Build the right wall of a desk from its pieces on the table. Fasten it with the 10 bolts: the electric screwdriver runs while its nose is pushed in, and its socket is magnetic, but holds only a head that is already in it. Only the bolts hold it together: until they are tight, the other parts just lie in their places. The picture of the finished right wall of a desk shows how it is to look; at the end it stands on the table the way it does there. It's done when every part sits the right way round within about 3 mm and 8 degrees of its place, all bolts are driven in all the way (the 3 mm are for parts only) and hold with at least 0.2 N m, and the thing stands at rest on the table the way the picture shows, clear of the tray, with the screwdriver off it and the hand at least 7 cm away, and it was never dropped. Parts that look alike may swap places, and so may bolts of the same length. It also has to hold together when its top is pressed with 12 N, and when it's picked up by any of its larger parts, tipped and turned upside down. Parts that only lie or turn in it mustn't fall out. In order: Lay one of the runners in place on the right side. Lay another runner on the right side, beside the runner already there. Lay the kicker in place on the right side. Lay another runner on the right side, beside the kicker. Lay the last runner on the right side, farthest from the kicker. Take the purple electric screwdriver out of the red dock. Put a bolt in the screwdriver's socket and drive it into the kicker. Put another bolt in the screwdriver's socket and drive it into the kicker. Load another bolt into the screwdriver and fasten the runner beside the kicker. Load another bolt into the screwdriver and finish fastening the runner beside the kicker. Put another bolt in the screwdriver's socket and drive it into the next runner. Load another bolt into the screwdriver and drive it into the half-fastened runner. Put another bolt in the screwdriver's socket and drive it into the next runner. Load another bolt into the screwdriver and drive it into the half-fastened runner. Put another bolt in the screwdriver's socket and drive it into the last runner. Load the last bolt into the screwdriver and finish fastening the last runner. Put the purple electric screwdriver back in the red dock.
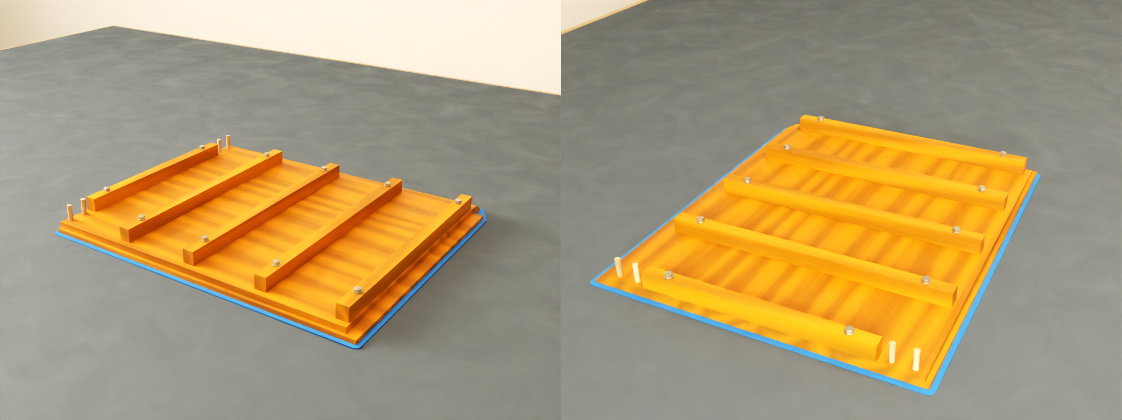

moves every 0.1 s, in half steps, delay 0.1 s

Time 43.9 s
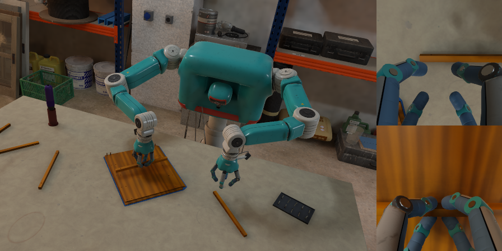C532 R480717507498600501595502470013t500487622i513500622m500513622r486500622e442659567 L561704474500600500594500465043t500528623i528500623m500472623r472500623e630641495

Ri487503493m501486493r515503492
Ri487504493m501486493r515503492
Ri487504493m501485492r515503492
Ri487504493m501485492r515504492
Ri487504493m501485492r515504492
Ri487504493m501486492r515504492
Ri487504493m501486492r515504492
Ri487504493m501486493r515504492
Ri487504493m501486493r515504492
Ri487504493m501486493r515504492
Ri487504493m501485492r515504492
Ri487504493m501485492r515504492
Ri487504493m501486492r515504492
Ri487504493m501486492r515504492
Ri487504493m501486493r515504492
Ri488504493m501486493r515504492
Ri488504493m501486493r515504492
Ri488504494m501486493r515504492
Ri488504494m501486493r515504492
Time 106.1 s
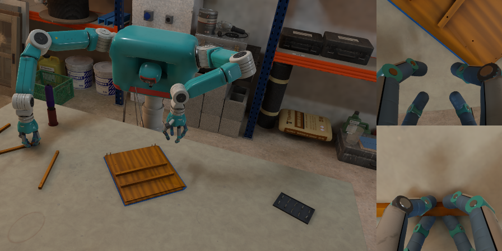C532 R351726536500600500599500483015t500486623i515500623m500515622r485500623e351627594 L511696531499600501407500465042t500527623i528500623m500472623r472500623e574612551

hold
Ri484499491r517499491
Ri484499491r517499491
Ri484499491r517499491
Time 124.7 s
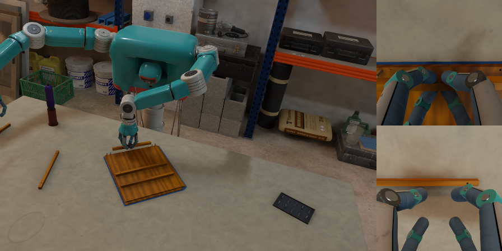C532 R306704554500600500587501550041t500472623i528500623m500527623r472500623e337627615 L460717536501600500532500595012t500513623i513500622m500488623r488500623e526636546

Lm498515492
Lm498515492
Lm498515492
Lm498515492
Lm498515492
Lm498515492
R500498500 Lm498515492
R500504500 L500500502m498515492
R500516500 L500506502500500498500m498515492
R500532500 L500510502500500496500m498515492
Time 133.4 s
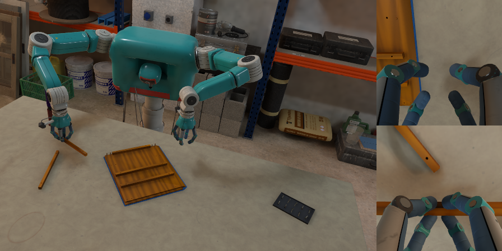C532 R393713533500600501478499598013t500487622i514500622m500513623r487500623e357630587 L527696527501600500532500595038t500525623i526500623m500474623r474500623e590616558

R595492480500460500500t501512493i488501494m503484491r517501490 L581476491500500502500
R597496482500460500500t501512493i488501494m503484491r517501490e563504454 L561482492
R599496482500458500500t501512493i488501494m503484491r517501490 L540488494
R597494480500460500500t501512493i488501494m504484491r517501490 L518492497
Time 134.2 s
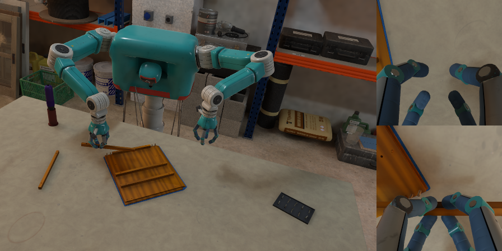C532 R435711524500600500425499566012t500487622i514500622m500513623r487500622e387634569 L544692525500600500532500595038t500525623i526500623m500474623r474500623e599614566

R602494478500460500500t501512493i488501494m504484491r517501490
R597500482498462500500t501512493i488501494m504484491r517501490
R587504483498464500500t501512493i488501494m504484491r517501490
R559514488500474500500t501512493i488501494m504484491r517501490
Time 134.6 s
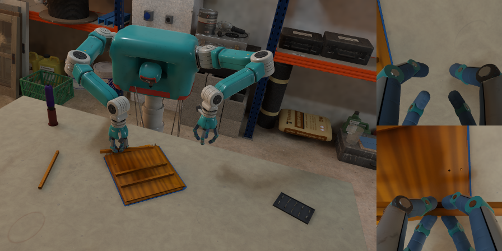C532 R457711520499600500409499541012t500487622i514500622m500513623r487500622e408638566 L544692525500600500532500595038t500525623i526500623m500474623r474500623e599614566

R531522492500488500500t501512493i488501494m504484491r517501490
R508522497498496500500t501512493i488501494m504484491r516501490
R500516500t501512493i488501494m504484491r516501490
R498506502t501512494i488501494m504484492r516501491
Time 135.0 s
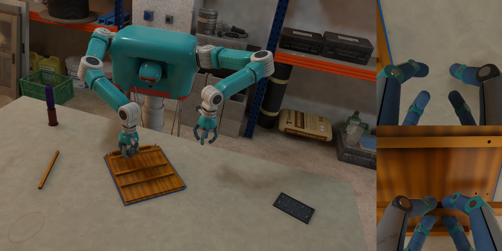C532 R463716518499600500405499532012t500487622i514500622m500513623r487500622e414642567 L544692525500600500532500595038t500525623i526500623m500474623r474500623e599614566

Rt501512494i487501494m504484492r516501491
Rt501512494i487501494m504484492r516501491
Rt501512493i487501494m504484491r516501491
Rt501512493i487501494m504484491r516501491
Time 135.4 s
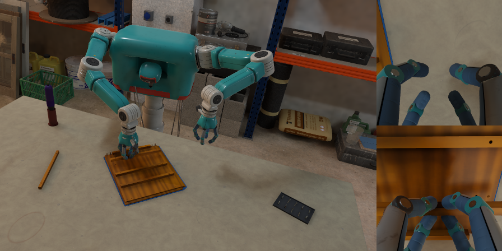C532 R462717518499600500405499533012t500487623i514500623m500513623r487500622e413642567 L544692525500600500532500595038t500525623i526500623m500474623r474500623e599614566

Rt501512493i487501494m504484491r516501491
Rt501512493i487501493m504484491r516501491
Rt501512493i488501493m504484491r516501491
Rt501512493i488501493m504484491r516501491
Rt501512493i488501494m504484491r516501491
Rt501512493i488501494m505484491r516501491
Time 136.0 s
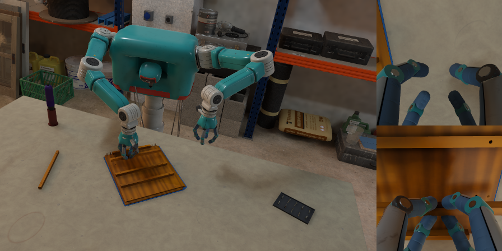C532 R462717518499600500405499533012t500487622i514500622m500513623r487500622e413642567 L544692525500600500532500595038t500525623i526500623m500474623r474500623e599614566

Rt501512493i488501494m505484491r516501491
Rt501512493i487501494m505484491r516501491
Rt501512493i487501494m505484491r516501491
Rt501512493i487501493m505484491r516501491
Rt501512493i488501493m505484491r516501491
Rt501512493i488501493m505484491r516501491
Rt501512493i488501494m505484491r516501491
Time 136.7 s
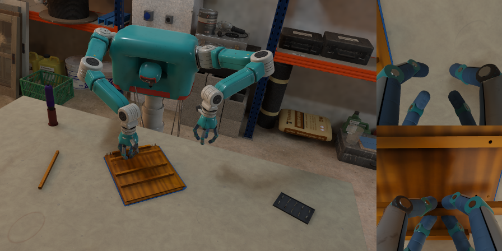C532 R462717518499600500405499533012t500487622i514500622m500513623r487500622e413642567 L544692525500600500532500595038t500525623i526500623m500474623r474500623e599614566

Rt501512493i488501494m505484491r516501491
Rt501512493i488501494m505484491r516501491
Rt501512493i487501494m505484491r516501491
Rt501512493i487501494m505484491r516501491
Rt501512493i487501493m505484491r516501491
Rt501512493i488501493m505484491r516501491
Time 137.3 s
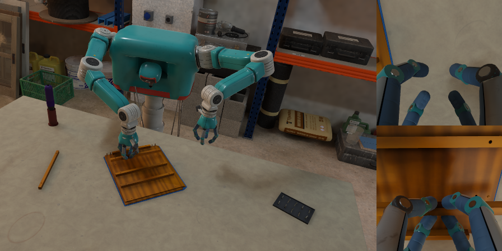C532 R462717518499600500405499533012t500487622i514500623m500513623r487500622e413642567 L544692525500600500532500595038t500525623i526500623m500474623r474500623e599614566

Rt501512493i488501494m505484491r516501491
Rt501512493i488501494m505484491r516501491
Rt501512493i488501494m505484491r516501491
Rt501512494i488501494m506484491r516501492
Rt501512494i488501494m506484491r516501492
Rt501512493i487501493m506484491r516501491
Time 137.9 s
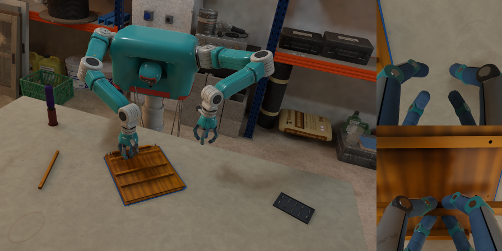C532 R463717518499600500405499533012t500487623i514500622m500513623r487500622e413642567 L544692525500600500532500595038t500525623i526500623m500474623r474500623e599614566

Rt501512493i488501494m506484491r516501491
Rt501512493i488501494m506484491r516501491
Rt501512493i488501494m506484491r516501491
Rt501512493i487501494m506484491r516501491
Rt501512494i487501494m506484491r516502491
Rt501512494i487501494m506484491r516502491
Rt501512494i488501494m506484491r516502491
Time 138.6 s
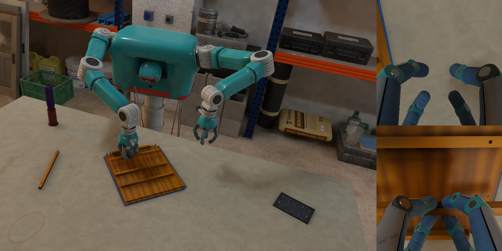C532 R463717518499600500405499533012t500487623i514500623m500513623r487500623e413642567 L544692525500600500532500595038t500525623i526500623m500474623r474500623e599614566

Rt501512493i488501494m506484491r516502491
Rt501512493i488501493m506484491r516502491
Rt501512493i487501493m506484491r516502491
Rt501512493i488501494m506485491r516502491
Rt501512493i488501494m506485491r516502491
Rt501511493i488501494m506485491r516502491
Rt501511494i488501494m506485492r516502491
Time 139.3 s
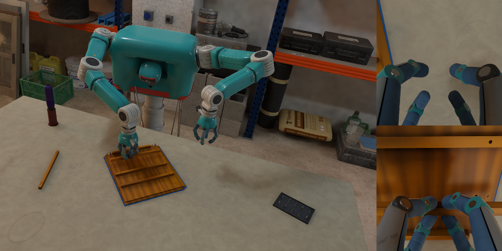C532 R462717518499600500405499533012t500487622i514500623m500513623r487500623e413642567 L544692525500600500532500595038t500525623i526500623m500474623r474500623e599614566

Rt501512494i488501494m506485492r516502491
Rt501512494i488501494m506485492r516502491
Rt501512493i488501494m506484491r516502491
Rt501512493i488501494m506484491r516502491
Rt501512494i488501494m506485492r516502491
Rt501511494i488501494m506485492r516502491
Rt501511494i488501494m506485492r516502491
Rt501512493i488501494m506484491r516502490
Rt501512493i488501494m506484491r516502490
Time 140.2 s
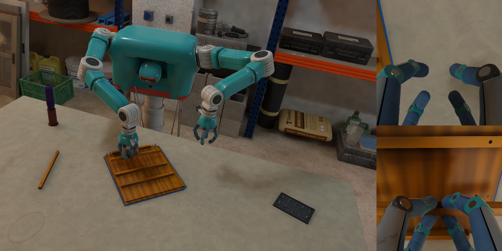C532 R462717518499600500405499533012t500487623i514500623m500513623r487500623e413642567 L544692525500600500532500595038t500525623i526500623m500474623r474500623e599614566

Rt501512493i488501494m506484491r516502490
Rt501511494i488501494m506485492r516502491
Rt501511494i488501494m506485492r516502491
Rt501511494i488501494m506485492r516502491
Rt501511494i488501494m506485492r516502491
Rt501511494i488501494m506485492r516502491
Rt501511494i488501494m506485492r516502491
Rt501511494i488501494m506485492r516502491
Rt501511494i488501494m506485492r516502491
R500500502t501511494i488501494m506485492r516502491
R500504502500500498500t501511494i488501494m506485492r516502491
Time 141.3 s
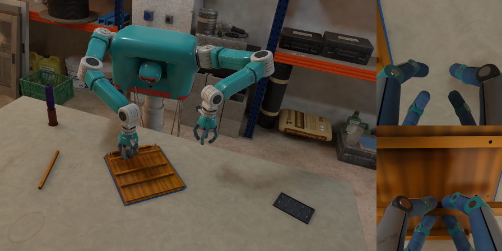C532 R462717518499600500405499533012t500487623i513500623m500513623r487500622e413642567 L544692525500600500532500595038t500525623i526500623m500474623r474500623e599614566

R502510502t501511494i488501494m506485492r516502491
R502514502t501511494i488501494m506485492r516502491
R502514502t501511494i488501494m506485492r516502491
R500512502500500498500t501511494i488501494m506485492r516502491
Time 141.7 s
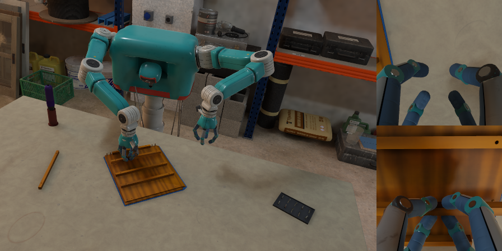C532 R463720518500600500405500533012t500487623i513500623m500513623r487500622e414645567 L544692525500600500532500595038t500525623i526500623m500474623r474500623e599614566

R500510502t501511494i488501494m506485492r516502491
R500506502t501511494i488501494m506485492r516502491
R502502502t501511494i488501494m506485492r516502491
R502500502t501511494i488501494m506485492r516502491
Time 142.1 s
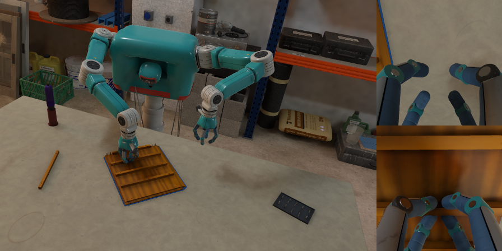C532 R463723518501600500405501533012t500487623i513500623m500513623r487500622e414646567 L544692525500600500532500595038t500525623i526500623m500474623r474500623e599614566

R500500502t501511494i488501494m506485492r516502491
Rt501511494i487501494m506485492r516502491
Rt501511494i487501494m506485492r516502491
Rt500508496i487500492m500486492r513500493
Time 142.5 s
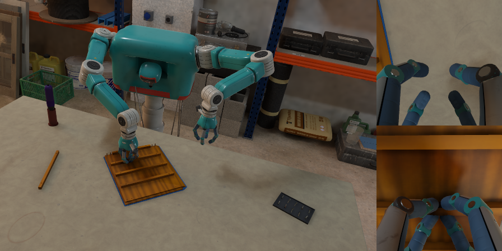C532 R463723518501600500405501532007t500490621i512500622m500510622r490500621e414646567 L544692525500600500532500595038t500525623i526500623m500474623r474500623e599614566

hold
hold
hold
hold
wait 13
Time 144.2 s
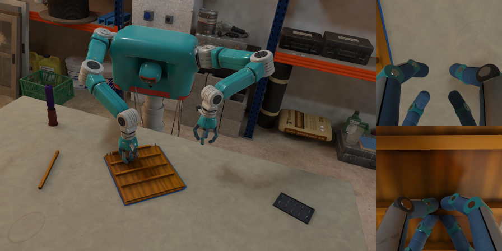C532 R463723518501600500405501533007t500490622i512500622m500510622r490500621e414646567 L544692525500600500532500595038t500525623i526500623m500474623r474500623e599614566

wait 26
Rt500507496i489500493m500488493r512500494
Rt500499499i497500497m500497497r503500498
Rt500489501i508500500m500509501r491500501
Rt500485502i513500502m500515502r485500502
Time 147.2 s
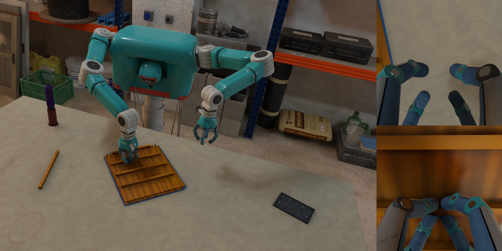C532 R463723518501600500405501533011t500487621i513500621m500511621r489500621e414646567 L544692525500600500532500595038t500525623i526500623m500474623r474500623e599614566

Rt500486502i514500502m500517502r484500502
Rt500493501i509500501m500510501r490500501
Rt500498500i504500500
Ri501500500m500501500r499500500
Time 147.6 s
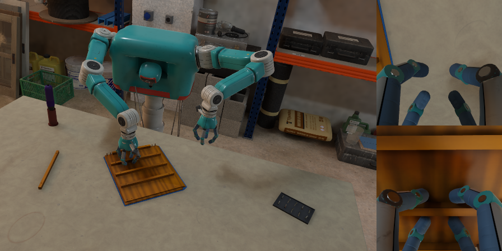C532 R463723518501600500405501533038t500474623i526500623m500526623r474500623e414646567 L544692525500600500532500595038t500525623i526500623m500474623r474500623e599614566

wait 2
R500490502
R500474500
R498458500
R496446502500498500500
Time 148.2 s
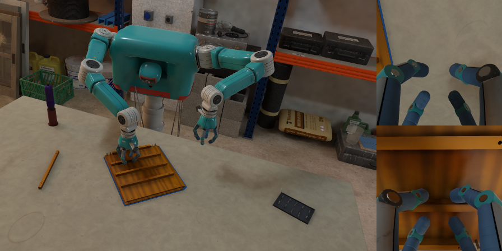C532 R463719518501600500405501533038t500474623i526500623m500526623r474500623e413643567 L544692525500600500532500595038t500525623i526500623m500474623r474500623e599614566

R482442501500492500500t500498500i502500500m500502500r498500500
R462448498500484500500
R444458495500476502500
R436470494500472500500
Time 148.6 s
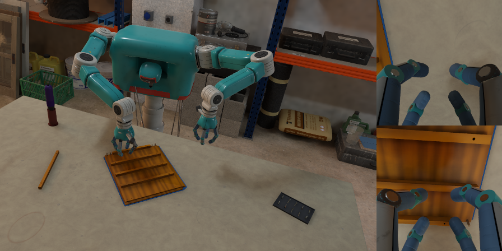C532 R455708517500600500402500522041t500472623i527500623m500527623r473500623e405637566 L544692525500600500532500595038t500525623i526500623m500474623r474500623e599614566

R428476494500470500500
R418482491500466500500
R408486490500462500500
R402488490500458500500
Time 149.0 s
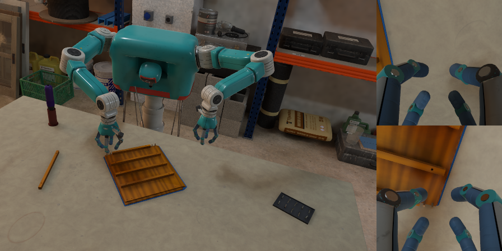C532 R438705515501600500400501496042t500472623i528500623m500528623r472500623e391634568 L544692525500600500532500595038t500525623i526500623m500474623r474500623e599614566

R398490490500458502500
R398490490500458502500
R399492488500458500500
R399492486500456500500
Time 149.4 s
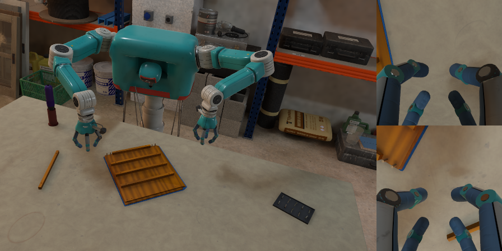C532 R415703512500600500406500465042t500472623i528500623m500528623r472500623e379633573 L544692525500600500532500595038t500525623i526500623m500474623r474500623e599614566

R403492488500458500500
R408494490500462500500
R416498491500466502500
R424502491498468502500
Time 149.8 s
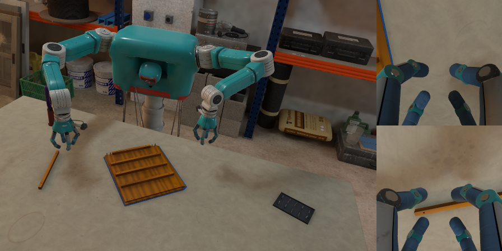C532 R395703509500600500420500440042t500472623i528500623m500528623r472500623e372634576 L544691525500600500532500595038t500525623i526500623m500474623r474500623e599614566

R436506494498472500500
R450504497500478500500
R470500500500486500500
R488498501
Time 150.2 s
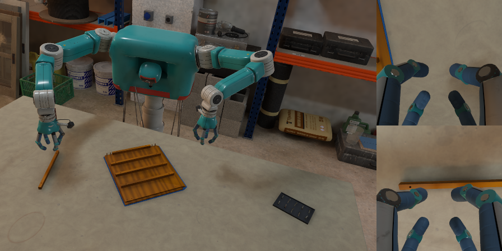C532 R384704508500600500431500427042t500472623i528500623m500528623r472500623e369636578 L544692525500600500532500595038t500525623i526500623m500474623r474500623e599614566

hold
R500498502
hold
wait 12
R500504502
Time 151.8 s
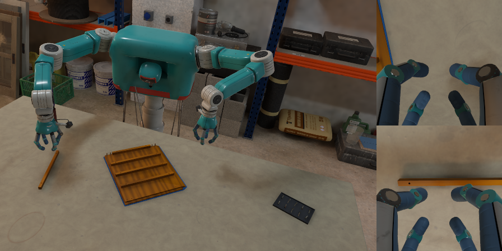C532 R384704508500600500431500427042t500472623i528500623m500528623r472500623e369636578 L544692525500600500532500595038t500525623i526500623m500474623r474500623e599614566

R500512502
R500528502
R500542502500498502500
R500550502
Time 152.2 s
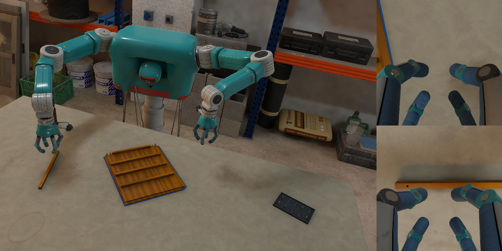C532 R384710508500600500432500427042t500472623i528500623m500528623r472500623e370639577 L544692525500600500532500595038t500525623i526500623m500474623r474500623e599614566

R500552504
R500546502
R500540500
R502530500
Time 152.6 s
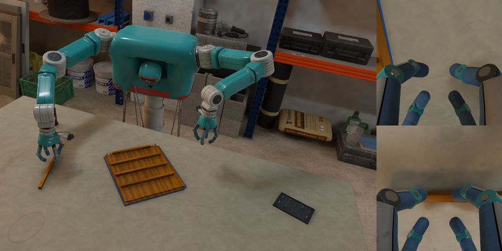C532 R384721508500600500432500427042t500472623i528500623m500528623r472500623e373646577 L544692525500600500532500595038t500525623i526500623m500474623r474500623e599614566

R500524504
R500514502
R502508502
R502502502
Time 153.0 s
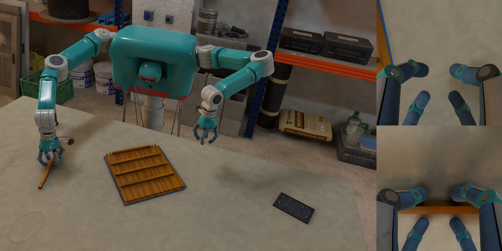C532 R384726508500600500432499427042t500472623i528500623m500528623r472500623e374648576 L544692525500600500532500595038t500525623i526500623m500474623r474500623e599614566

hold
Rt500503500i498500500m500498500r502500500
Rt500505500i495500500m500495500r505500500
Rt500505500
Rt500505500i495500500m500495500r505500500
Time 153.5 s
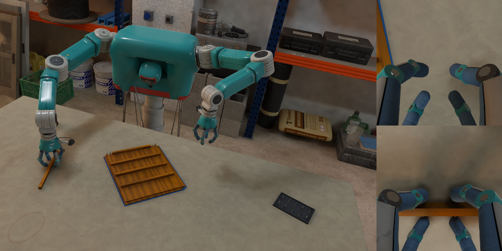C532 R384726508500600500432499427036t500476623i525500623m500525623r475500623e374648576 L544692525500600500532500595038t500525623i526500623m500474623r474500623e599614566

Rt500505500i495500500m500495500r505500500
Rt500505500i495500500m500495500r505500500
Rt500505500i495500500m500495500r505500500
Rt500505500i495500500m500495500r505500500
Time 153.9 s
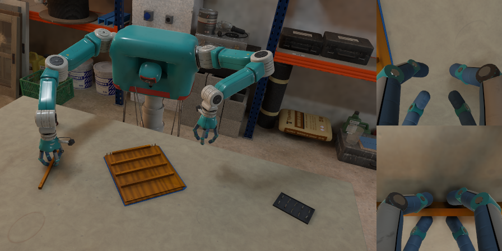C532 R384726508500600500432499427024t500482623i520500623m500520623r480500623e374648576 L544692525500600500532500595038t500525623i526500623m500474623r474500623e599614566

Rt500505500i495500500m500495500r505500500
Rt500505500i495500500m500495500r505500500
Rt500500499i494500500m500499500r501500500
Rt500499499i496500499r500500499 L500498502
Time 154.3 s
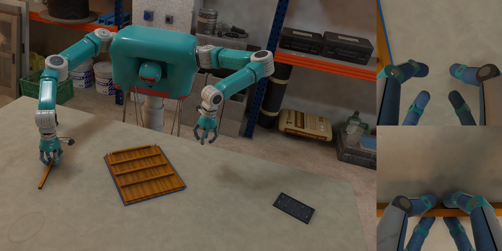C532 R384726508500600500432499427017t500486624i515500624m500516624r484500624e374648576 L544692525500600500532500595038t500525623i526500623m500474623r474500623e599614566

Rt500506497i494500496m500492496r508500496
Rt500511496i489500493m500486493r515500493
Rt500513494i483500490m500481490r519500491
Rm500483491r517500491
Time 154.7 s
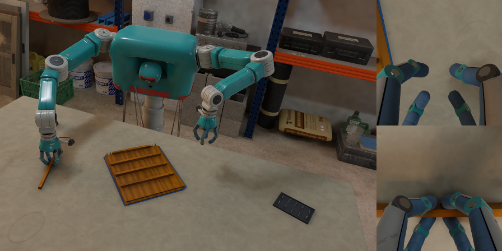C532 R384726508500600500432499427013t500488623i513500622m500514623r486500623e374649576 L544692525500600500532500595038t500525623i526500623m500474623r474500623e599614566

Ri485500492
hold
hold
Rt500511494
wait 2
R500490500
R500482500
R500466502m501484492
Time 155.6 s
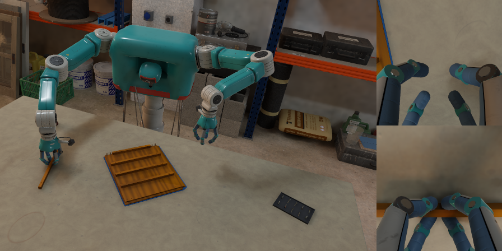C532 R384725508499600500432499427012t500488623i513500622m500514623r486500623e374648576 L544692525500600500532500595038t500525623i526500623m500474623r474500623e599614566

R504452506m501484492
R517446517m501484492
R532448534m501484491
R549454551m501484491e463454520
